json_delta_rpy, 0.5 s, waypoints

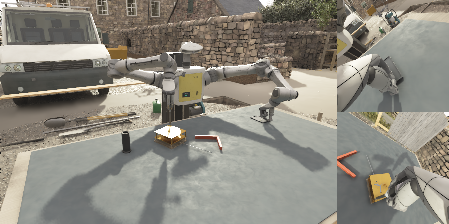R 472 -371 186, -11 -3 -99, 87 -48 -9, 21, tips 16 32 133, 26 69 134, 7 68 134, -11 46 61. L 603 309 9, 11 1 -99, 99 -10 11, 0, tips 19 -45 122, 20 -56 123, 7 -49 68, -11 -47 60. Base. Camera 1468 -893 549, -84 43 -33, 46 89 -1

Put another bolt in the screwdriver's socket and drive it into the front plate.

{"right": {"position": {"x": 0.3, "y": -0.2, "z": 0.6}, "rotation": {"roll": -0.1, "pitch": 0.0, "yaw": 0.0}, "grip": 0.06, "thumb": {"thumb_x": -2.0, "thumb_y": 24.5, "thumb_z": -9.0}, "index": {"index_x": -2.1, "index_y": -11.8, "index_z": -3.9}, "middle": {"middle_x": 0.0, "middle_y": -5.1, "middle_z": -2.0}, "ring": {"ring_x": 0.2, "ring_y": 0.1, "ring_z": 0.5}}, "left": {"position": {"x": 0.4, "y": -0.1, "z": -0.4}, "rotation": {"roll": -0.2, "pitch": 0.2, "yaw": -0.1}, "thumb": {"thumb_x": 0.0, "thumb_y": 0.7, "thumb_z": 0.3}, "index": {"index_x": -0.1, "index_y": -0.2, "index_z": 0.2}, "middle": {"middle_x": 0.0, "middle_y": 0.8, "middle_z": 0.6}, "ring": {"ring_x": 0.0, "ring_y": -0.1, "ring_z": 0.0}}, "base": {"forward": 0.1, "left": 0.2, "turn_left": 0.0}}
